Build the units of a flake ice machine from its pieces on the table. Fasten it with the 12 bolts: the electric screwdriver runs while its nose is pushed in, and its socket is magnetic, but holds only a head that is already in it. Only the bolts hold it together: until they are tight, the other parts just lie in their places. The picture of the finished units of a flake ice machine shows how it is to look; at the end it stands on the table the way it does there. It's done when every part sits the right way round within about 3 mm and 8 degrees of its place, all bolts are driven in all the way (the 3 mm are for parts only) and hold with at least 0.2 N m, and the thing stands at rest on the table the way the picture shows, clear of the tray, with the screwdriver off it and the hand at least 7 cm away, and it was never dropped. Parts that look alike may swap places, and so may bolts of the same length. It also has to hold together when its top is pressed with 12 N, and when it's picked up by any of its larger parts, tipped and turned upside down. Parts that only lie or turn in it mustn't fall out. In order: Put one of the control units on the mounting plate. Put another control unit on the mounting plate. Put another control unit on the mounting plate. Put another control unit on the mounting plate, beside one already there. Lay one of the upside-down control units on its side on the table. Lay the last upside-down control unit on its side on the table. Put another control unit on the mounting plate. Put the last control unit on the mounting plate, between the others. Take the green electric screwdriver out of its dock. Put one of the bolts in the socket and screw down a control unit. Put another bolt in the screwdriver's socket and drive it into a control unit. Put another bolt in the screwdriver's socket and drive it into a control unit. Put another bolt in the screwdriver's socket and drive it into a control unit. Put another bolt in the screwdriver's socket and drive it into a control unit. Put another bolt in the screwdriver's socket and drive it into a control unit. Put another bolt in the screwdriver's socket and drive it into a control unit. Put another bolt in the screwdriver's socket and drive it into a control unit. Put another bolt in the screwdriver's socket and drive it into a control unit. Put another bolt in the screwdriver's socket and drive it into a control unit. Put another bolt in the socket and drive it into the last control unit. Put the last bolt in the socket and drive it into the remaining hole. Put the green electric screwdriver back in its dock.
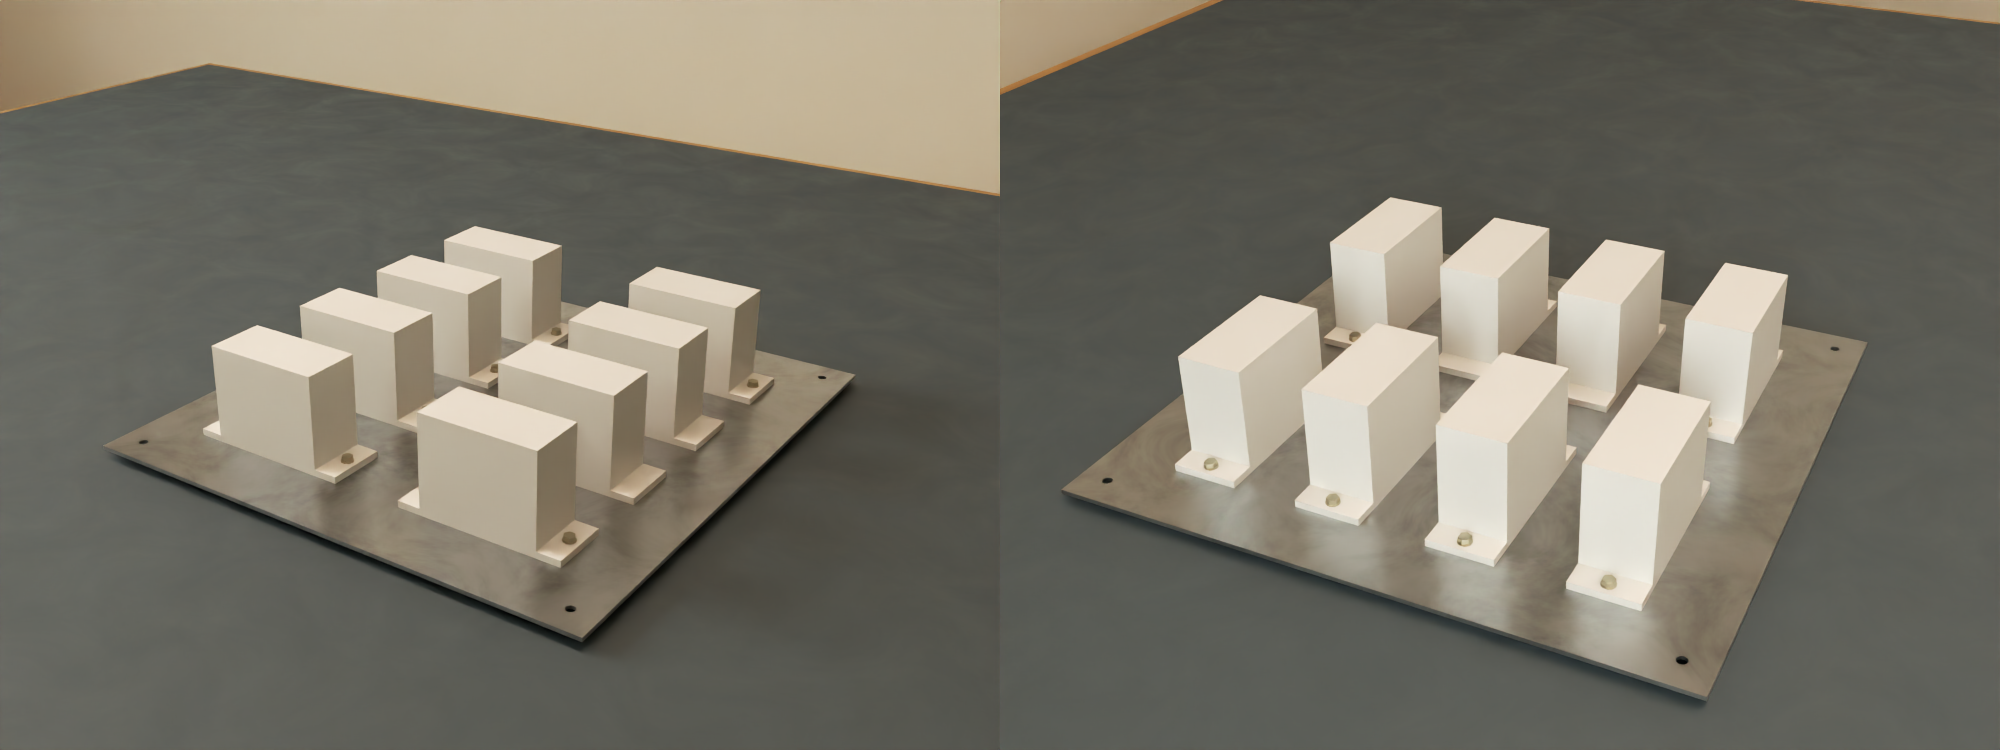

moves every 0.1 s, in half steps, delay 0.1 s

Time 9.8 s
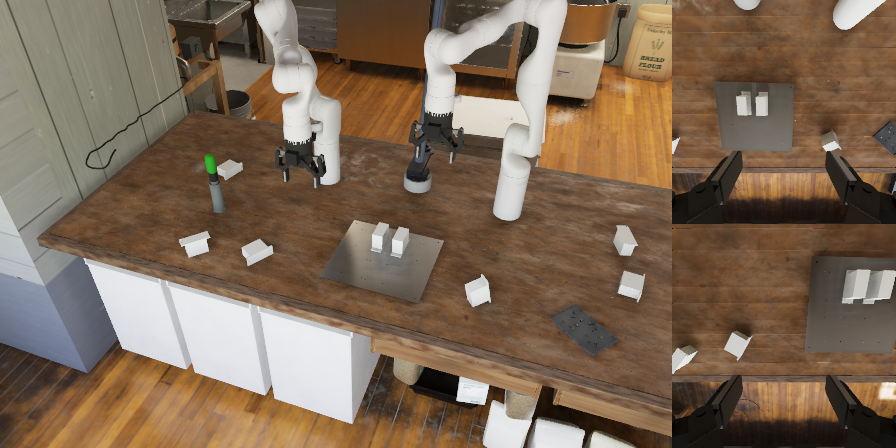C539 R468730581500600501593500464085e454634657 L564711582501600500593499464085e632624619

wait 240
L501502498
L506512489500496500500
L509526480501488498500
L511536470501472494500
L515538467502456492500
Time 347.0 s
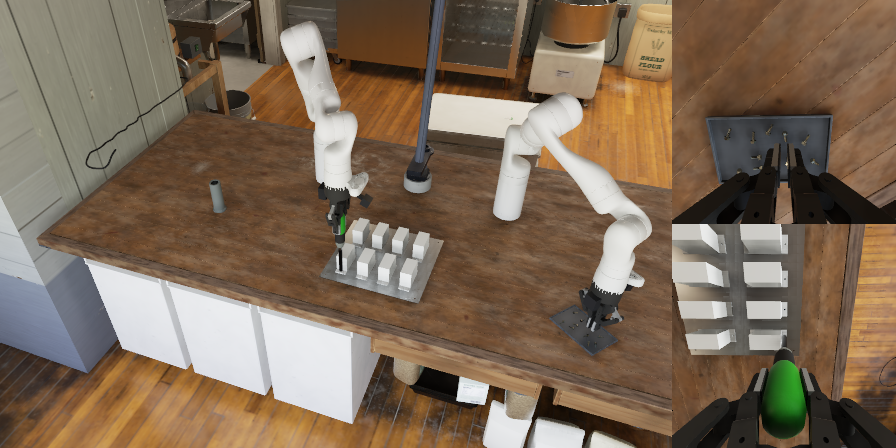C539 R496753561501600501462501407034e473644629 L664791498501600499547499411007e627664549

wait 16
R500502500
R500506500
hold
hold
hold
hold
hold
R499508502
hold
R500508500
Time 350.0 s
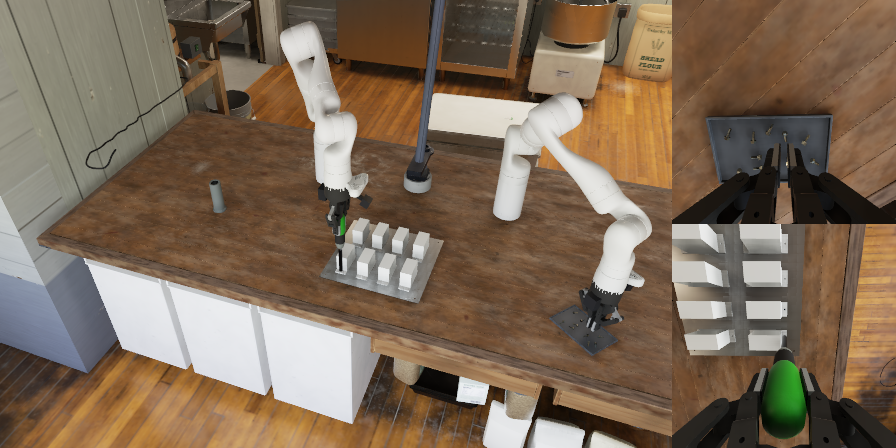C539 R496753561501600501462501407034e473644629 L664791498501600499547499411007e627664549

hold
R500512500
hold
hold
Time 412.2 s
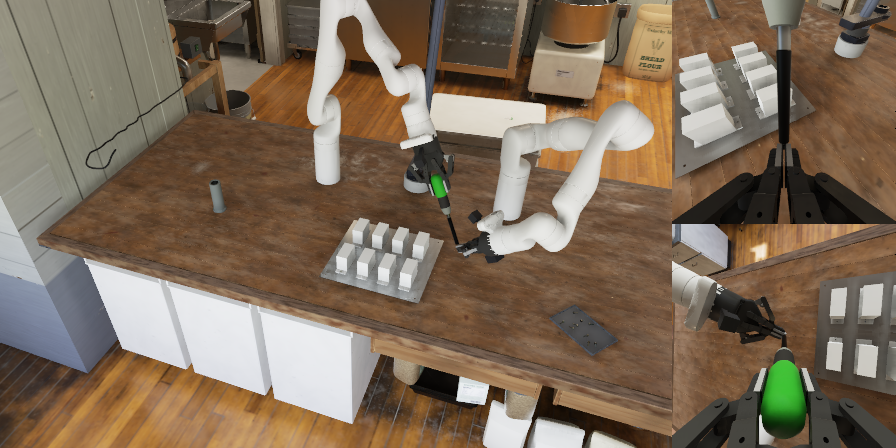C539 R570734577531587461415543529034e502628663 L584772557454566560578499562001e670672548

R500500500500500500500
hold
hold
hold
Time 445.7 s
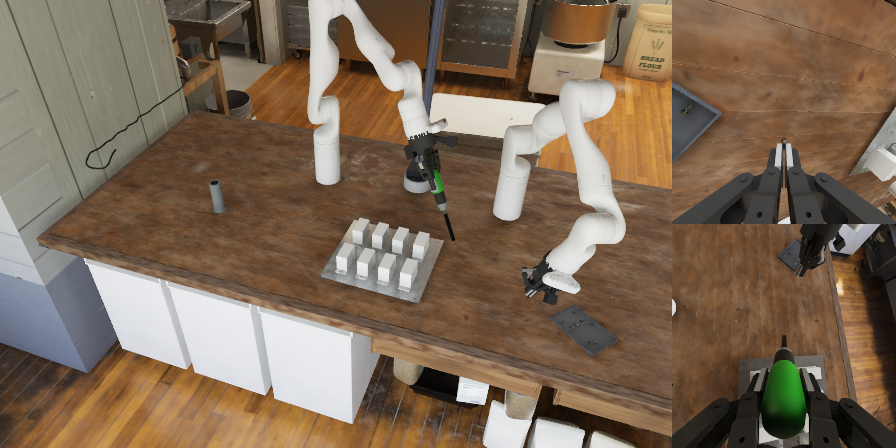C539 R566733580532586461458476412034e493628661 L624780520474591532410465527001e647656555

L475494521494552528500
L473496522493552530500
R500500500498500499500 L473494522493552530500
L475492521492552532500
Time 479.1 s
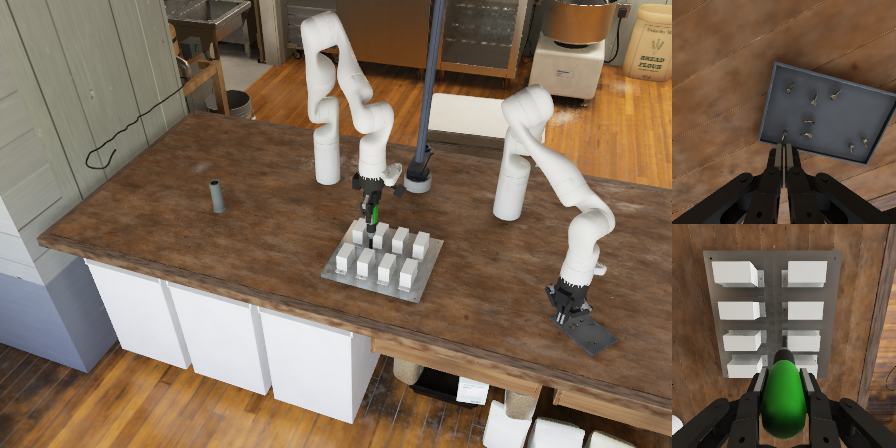C539 R519754574501600501462501408034e487640634 L645790504501600499568499427002e611661555

R500512500
hold
hold
hold
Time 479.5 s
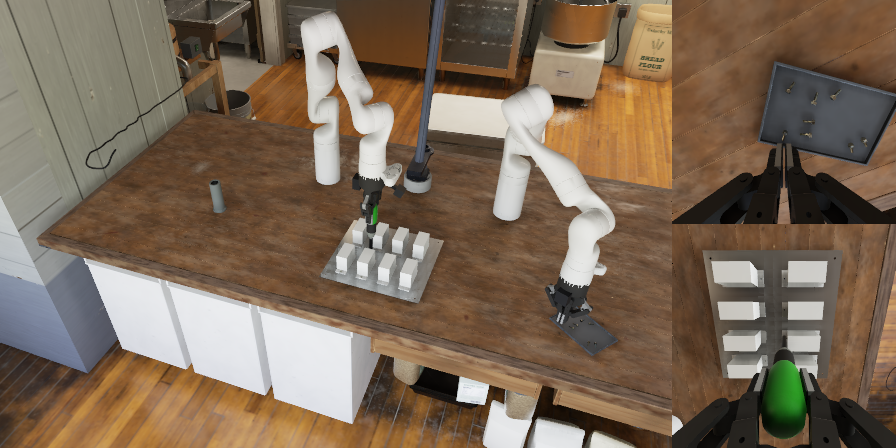C539 R519754573501600501462501408034e487640634 L645790504501600499568499427002e611661555

hold
hold
hold
R500512500
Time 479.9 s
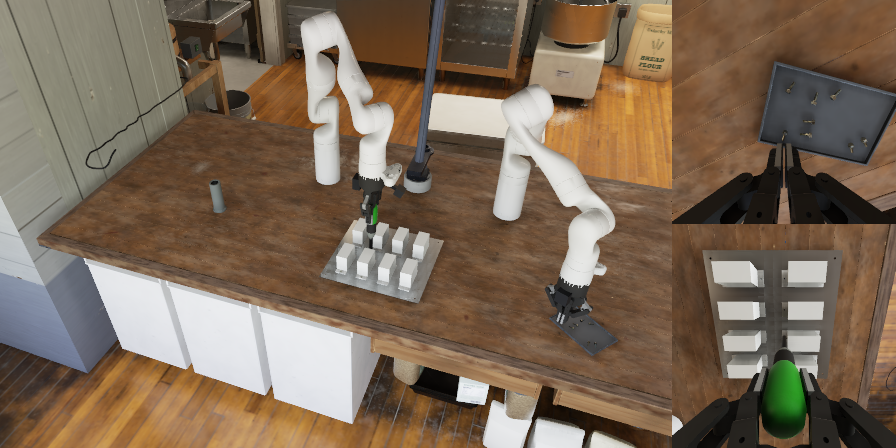C539 R519754573501600501462501408034e487640634 L645790504501600499568499427002e611661555

hold
hold
hold
hold
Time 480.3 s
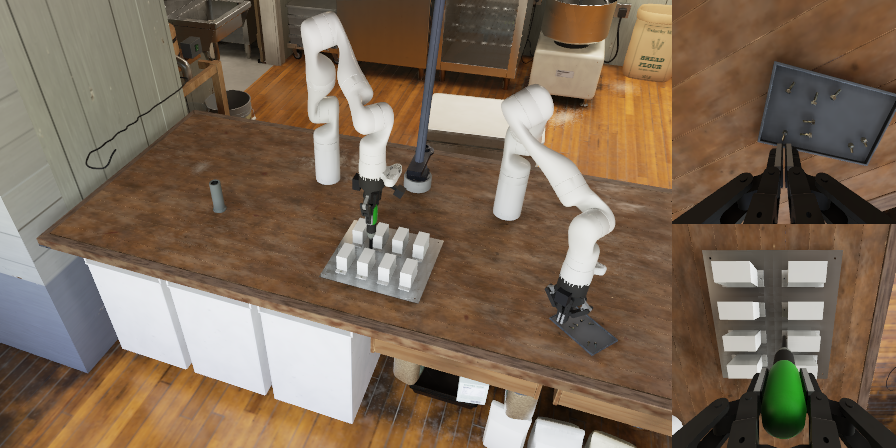C539 R519754573501600501462501408034e487640634 L645790504501600499568499427002e611661555

hold
hold
R500512500
hold
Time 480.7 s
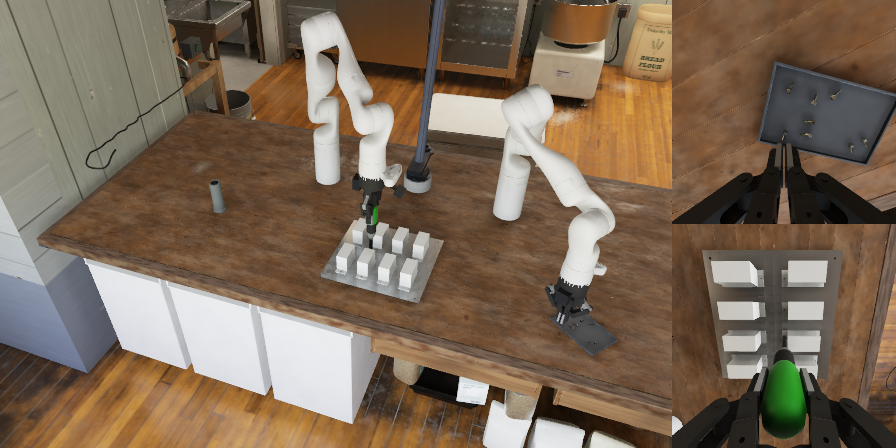C539 R519754573501600501462501408034e487640634 L645790504501600499568499427002e611661555

hold
hold
hold
hold
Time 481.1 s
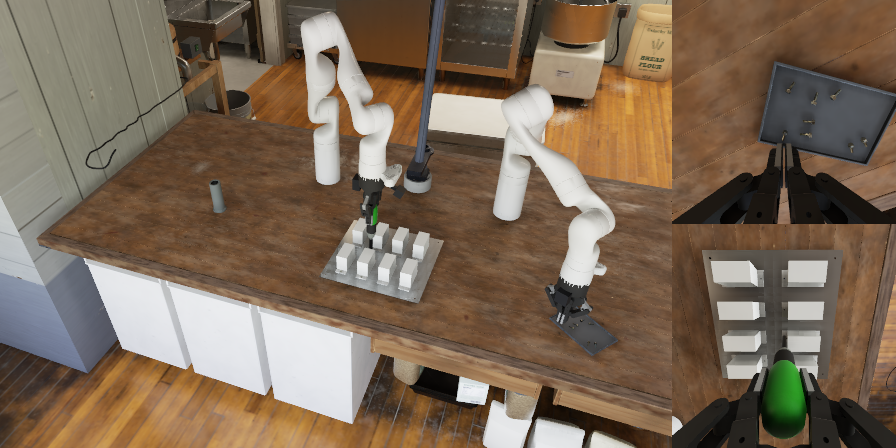C539 R519754573501600501462501408034e487640634 L645790504501600499568499427002e611661555

hold
hold
hold
hold
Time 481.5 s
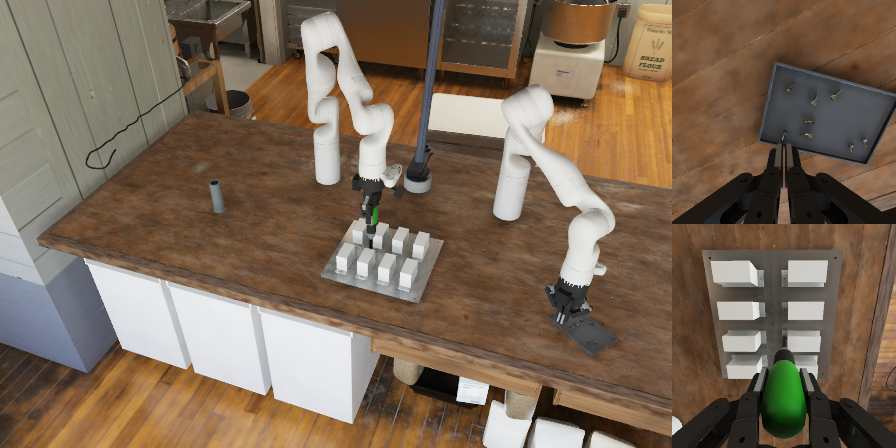C539 R519754573501600501462501408034e487640634 L645790504501600499568499427002e611661555

hold
R499512502
hold
hold
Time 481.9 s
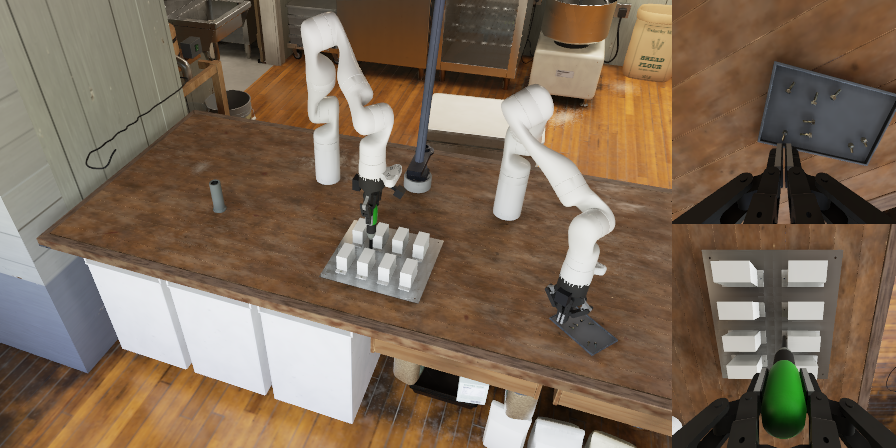C539 R519755574501600501462501408034e487640634 L645790504501600499568499427002e611661555

R500510500
L500504500
L501508498500498500500
R500512500 L501514498
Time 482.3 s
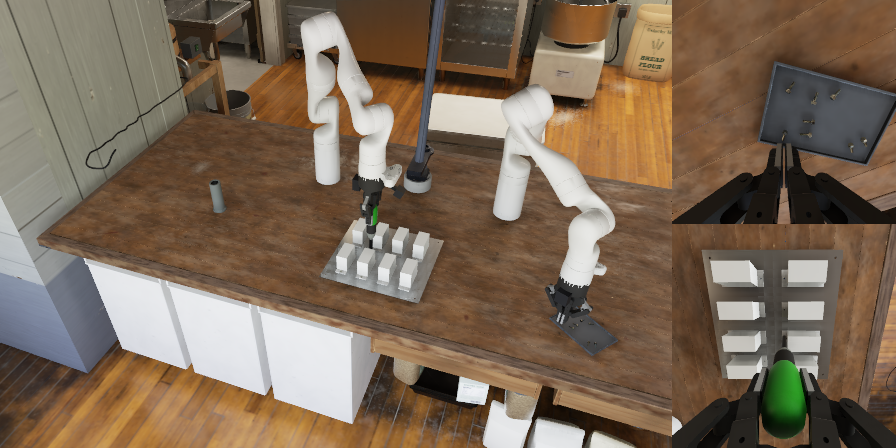C539 R519755574501600501462501407034e487640634 L645791504501600499568499427002e611662554

L501516498500498500500
L501512503
L507506508
L512502511
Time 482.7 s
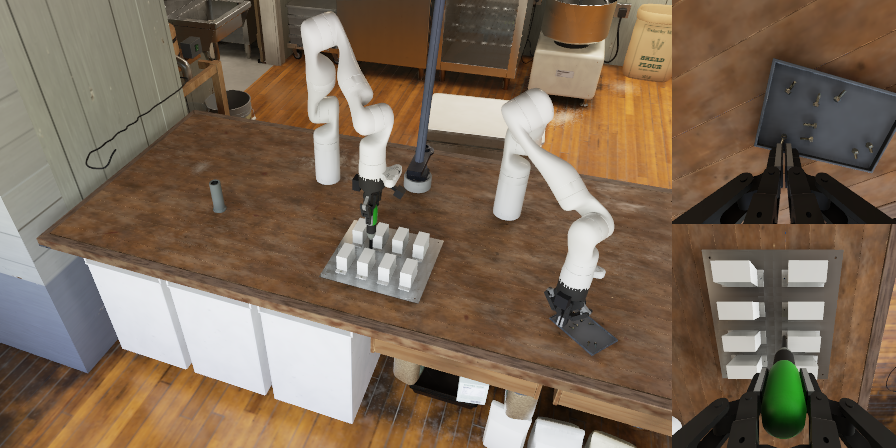C539 R519755573501600501462501408034e487640634 L645794504501600499569499428002e612663553

L514500512
L511500513
L513500514
L513500514
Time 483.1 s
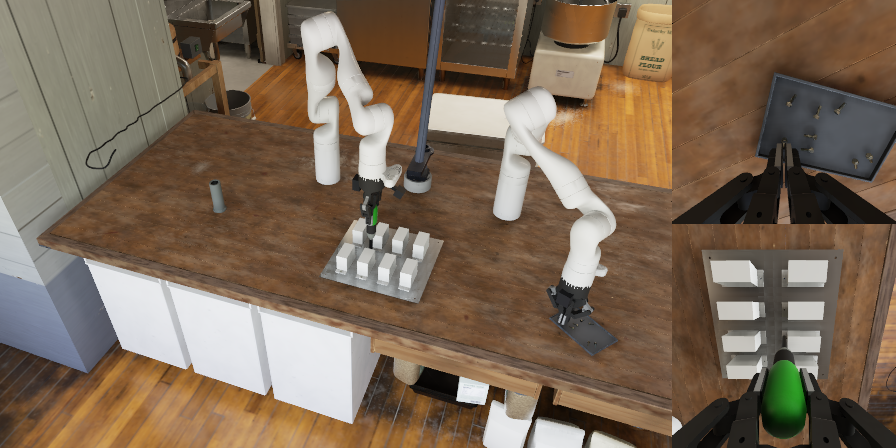C539 R519755573501600501462501408034e487640634 L648794507501600499569499428002e614662554

L513498514
L510498510
L506498506
L501496503500502500500
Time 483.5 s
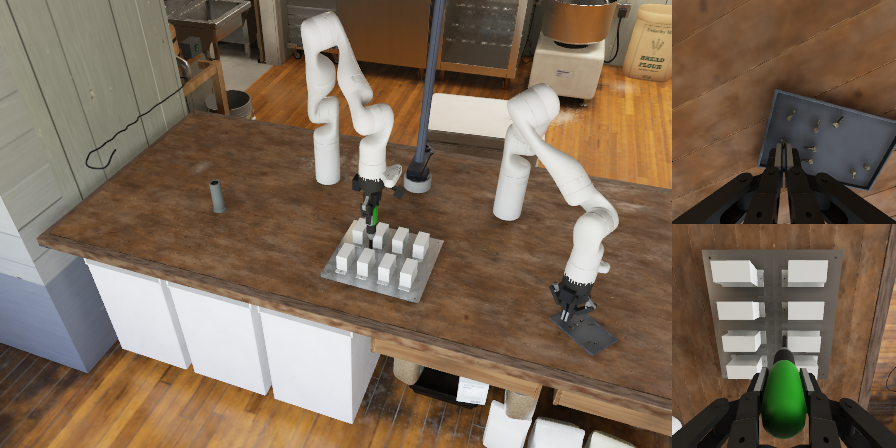C539 R519755573501600501462501408034e487640634 L650793509501600499569499428002e615660554

L498488499500506500500
L498484499500510500507
L496486498500512500500
L498492499500510500500
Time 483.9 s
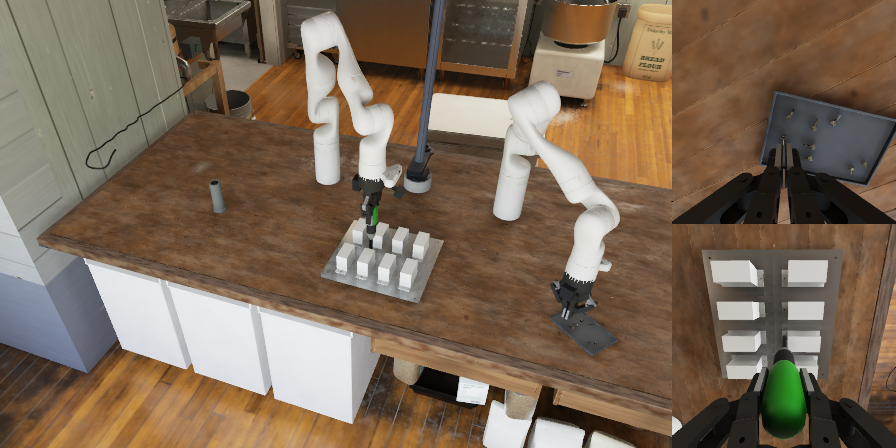C539 R519755573501600501462501408034e487640634 L650791509500600499565499424008e615658556

L498498499500506500500
L500500500
hold
hold
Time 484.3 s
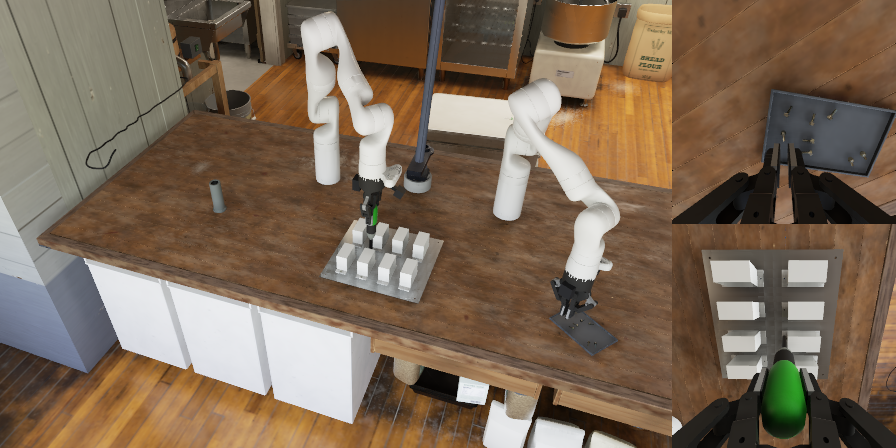C539 R519755573501600501462501408034e487640634 L650790509500600499563499422008e616658556

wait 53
L500504500500498500500
L499508502500496500500
L501512503501496498500
L500512500501496498500
L501512498500496500500
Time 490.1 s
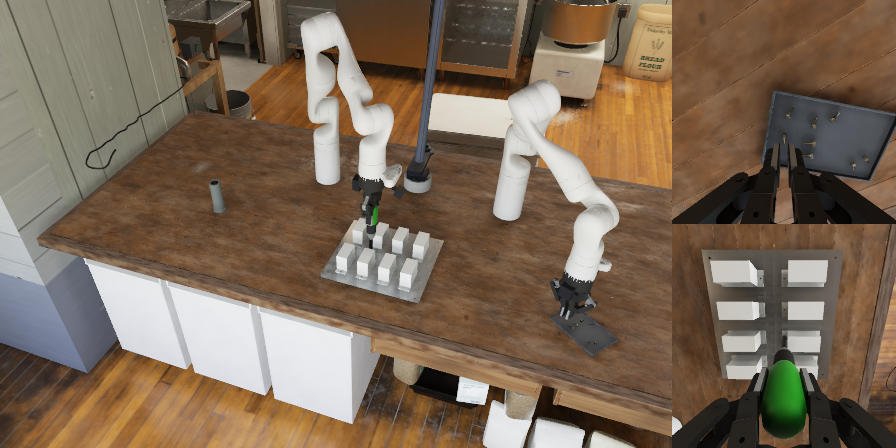C539 R519755573501600501462501408034e487640634 L650792509501600499564499423008e615660555

L501512498
L500512500
hold
L499506502
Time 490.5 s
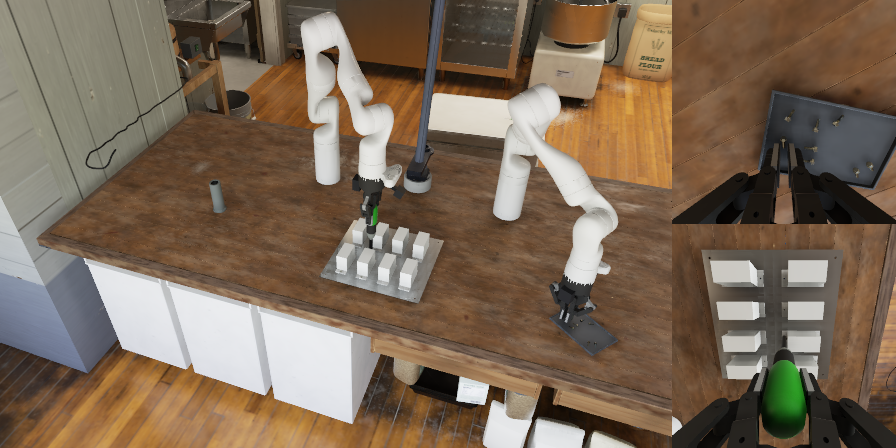C539 R519755573501600501462501408034e487640634 L650795509501600499566499424008e615661554

hold
hold
L500504500502500501495
hold
hold
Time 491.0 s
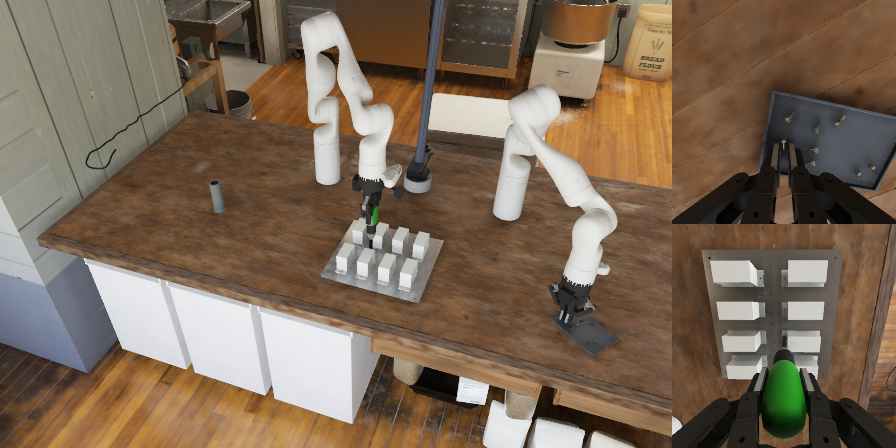C539 R519755573501600501462501408034e487640634 L650795509500600500566499424008e615661554

L499504502500500500495
hold
hold
hold
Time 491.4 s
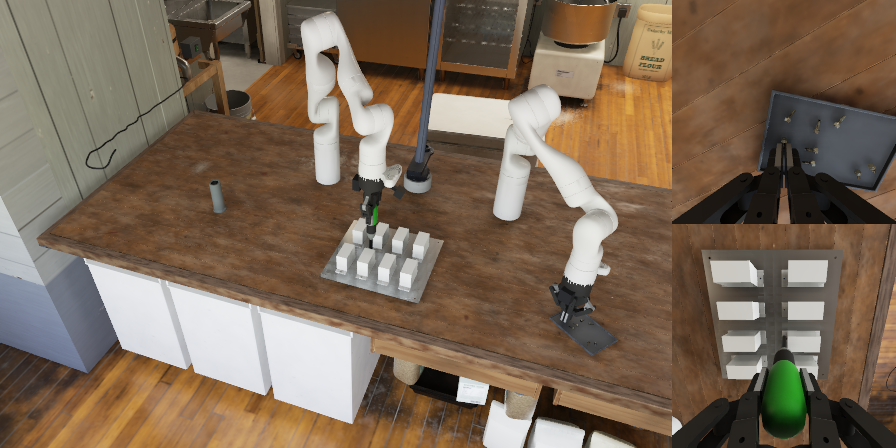C539 R519755573501600501462501408034e487640634 L650795509501600499566499425001e615661554

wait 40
R500502500 L499494502
R500488500 L498478504
R499464502 L486460509500508500500
R499442502 L470452518502518501500
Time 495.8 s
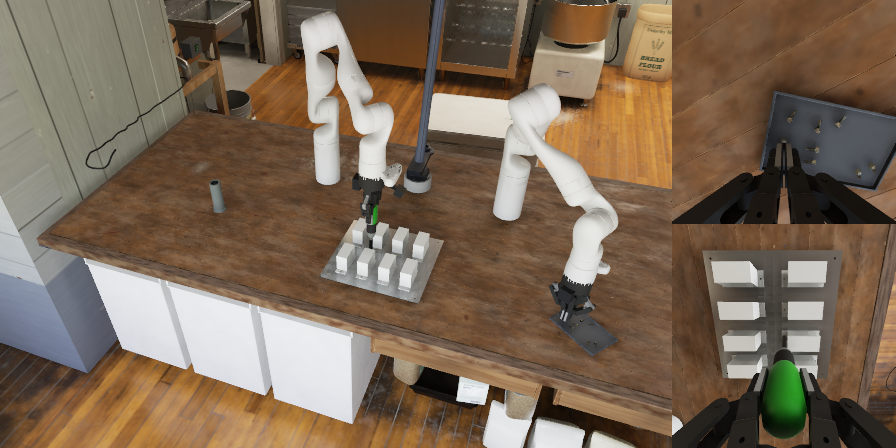C539 R519754574501600501462501408034e487639635 L649792510500600499565499424001e615658556

R503418499 L459460526504534505500
R502422501 L464474526508550506500
R512436502501500498500 L467486523509560509500
R532450503497500496500 L470492518508564511500
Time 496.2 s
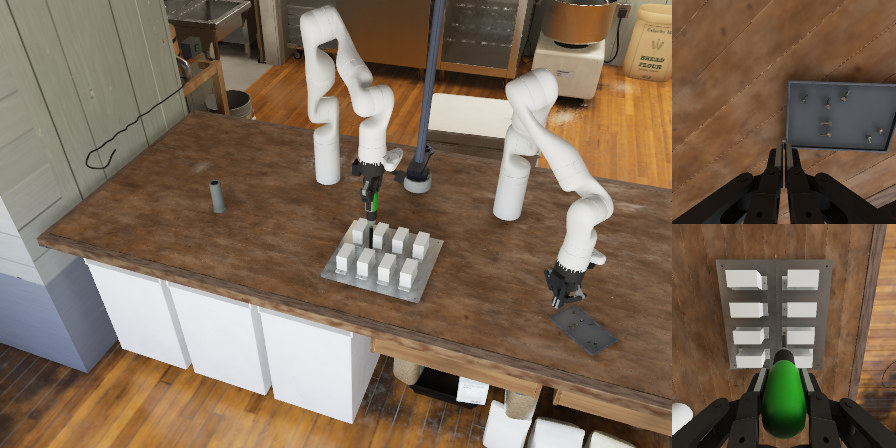C539 R519738574501600500462501408034e487636640 L642785515497600503541504409001e616652562

R554472509492500494500 L476494515505564512500
R576484511482500488500 L476496515504562514500
R582492512477500483500 L478494516503560515500
R584496513475498480500 L478494516503560515500
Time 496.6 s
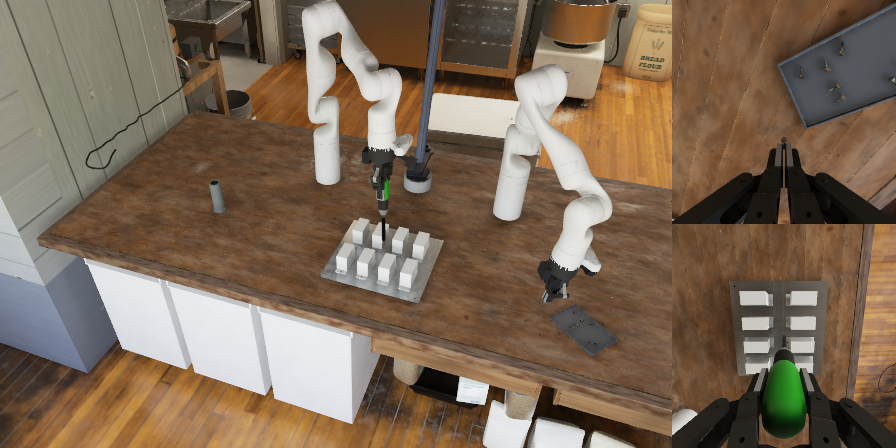C539 R532734575508599492461496408034e489633647 L637784517492599510496509401001e622651562

R580494511474500477500 L480494512503560515500
R580492511474500477500 L479496514502560517500
R578492510475500480500 L481496515500560518500
R579494513476500481500 L479496514500558518500
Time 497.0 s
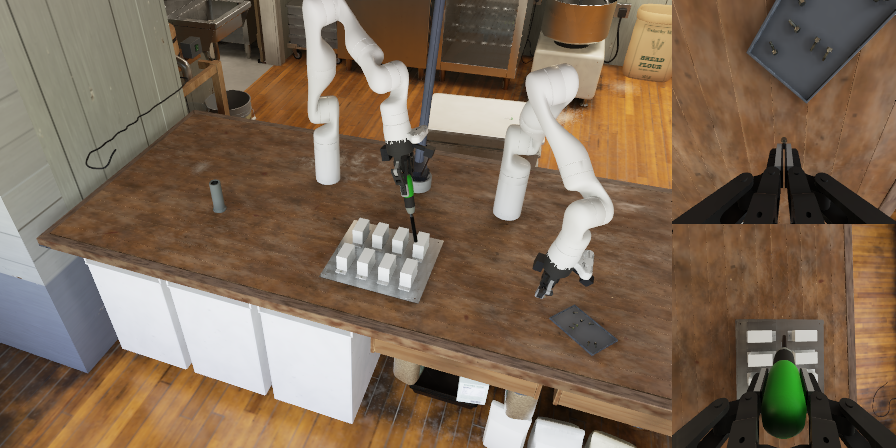C539 R548733577522594475460485410034e489629657 L633783520486598516453508412001e628650561

R575494513480498482500 L478494511500558518500
R565494510484498487500 L479496514499558520500
R549494506489500492500 L478496516498558521500
R534496504 L479494514497556523500
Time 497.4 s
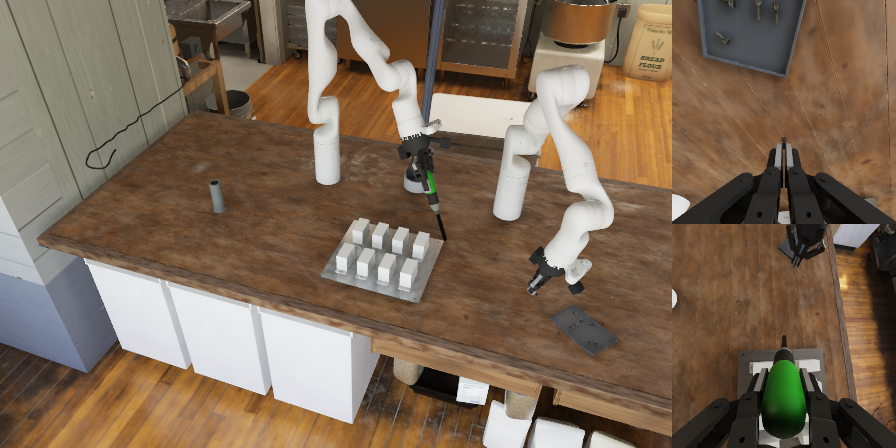C539 R563733579532587463459478412034e492628660 L628782523481596522420498440001e634650560

R517498502 L479494514497556523500
R507498499 L480496516497556523500
L478494516496556525500
L480494512494554524500
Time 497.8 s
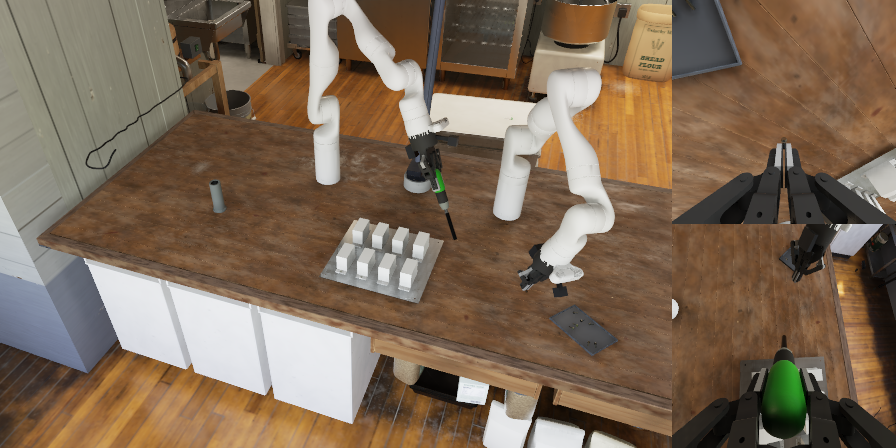C539 R567733580533586462458477412034e493628660 L623781526476593529404483477001e640652559

L480494512493554526500
L479496514493554526500
L479496514492554528500
L478496516491554529500
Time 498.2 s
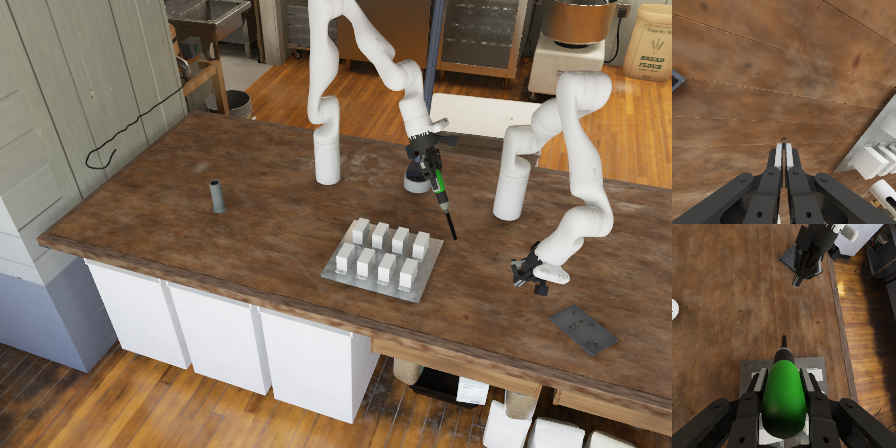C539 R567733580533586462458477412034e493628660 L619779528472590534408465517001e646653558

L479494514491552529500
L480494512490552531500
L479496514490552531500
L481496515489552533500
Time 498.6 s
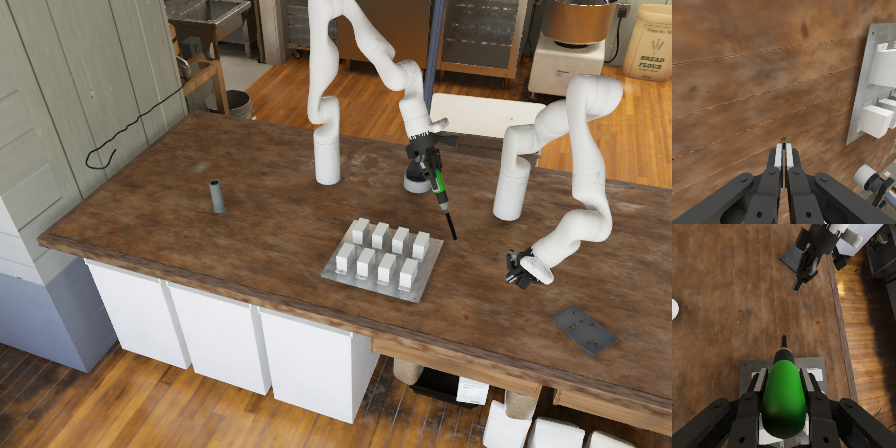C539 R567733580533586462458477412034e493628660 L614778531468586540431450552001e652656556

L479494514489552533500
L479494514488550535500
L475496516488550535500
L479494514486550535500
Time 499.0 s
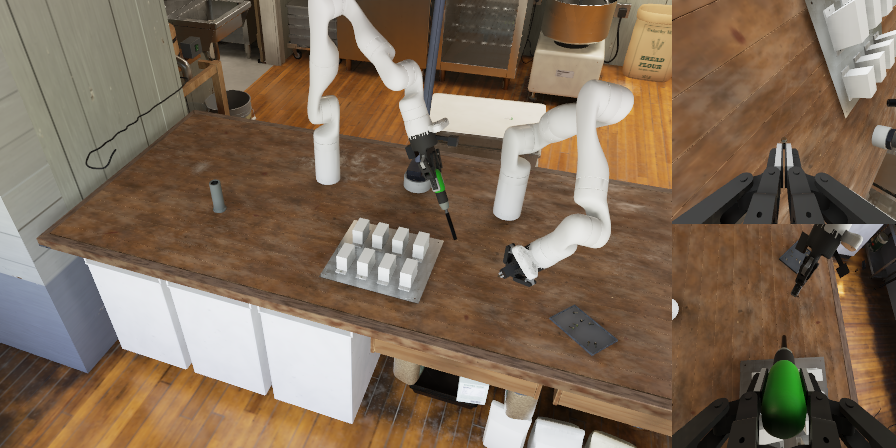C539 R567733580533586462458477412034e493628660 L609777535464581546469443576001e659660554

L478494516485550537500
L481496515485548537500
L478496516485548537500
L478496516484548539500
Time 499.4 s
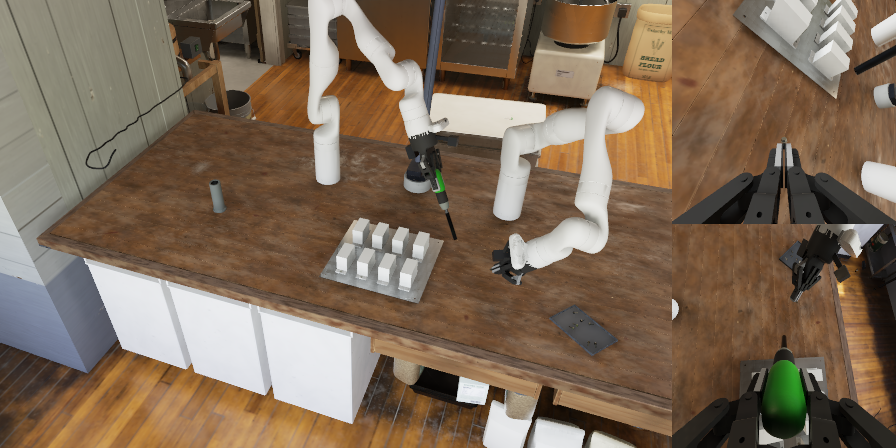C539 R567733580533586462458477412034e493628660 L605776538460576551513450586001e665665551

L478494516483546541500
L478494516482546542500
L474494518482544542500
L471494521482544542500e523532487
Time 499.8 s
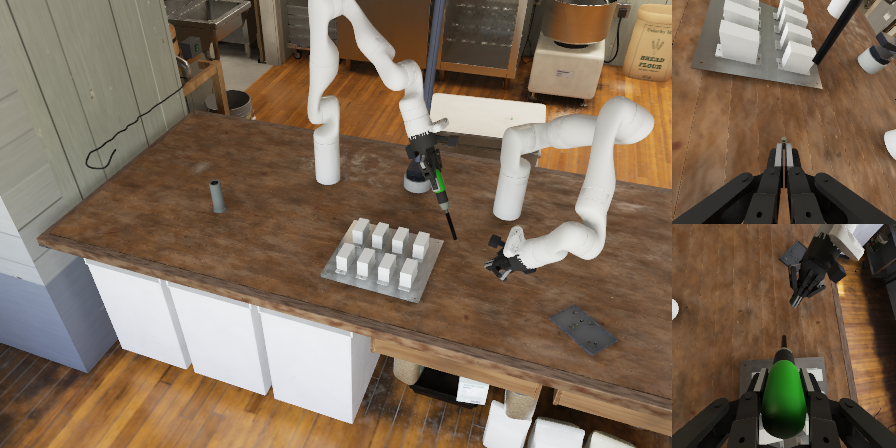C539 R567733580533586462458477412034e493628660 L600774541456571555554471579001e672671549

L463492530484540539500
L451488542485532533500
L445488548490520522500
L448492547
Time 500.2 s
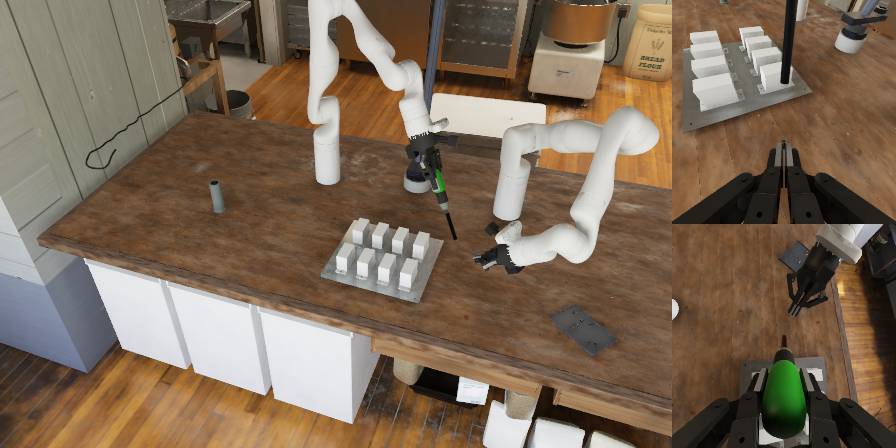C539 R567733580533586462458477412034e493628660 L592773549454566559577497564001e674675547

L461496540499502502500
L472498531
L484500517
hold
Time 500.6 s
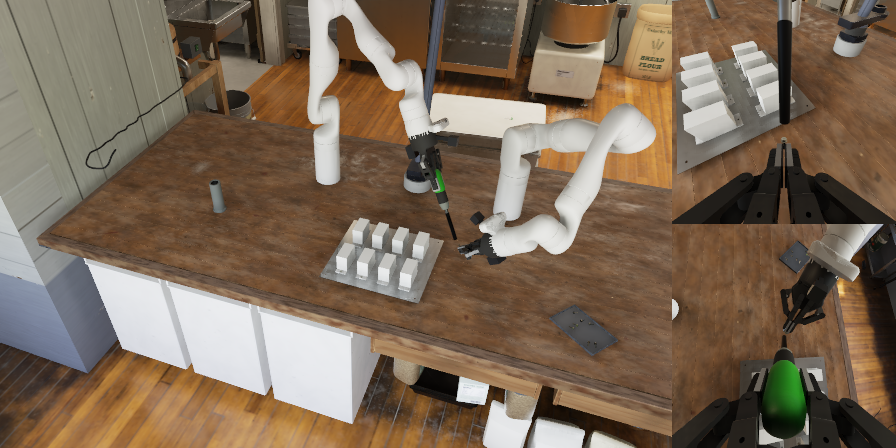C539 R567733580533586462458477412034e493628660 L585772556454566560579499562001e671673548

hold
hold
hold
hold
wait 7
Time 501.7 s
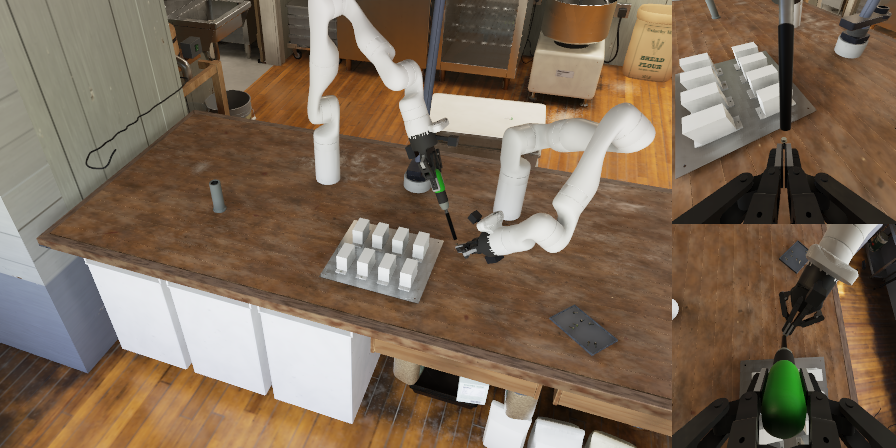C539 R567733580533586462458477412034e493628660 L584772556454566560578499562001e671673547

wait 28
R502502496
R504506493
R506508494
R506506494 L500498500
R505506496
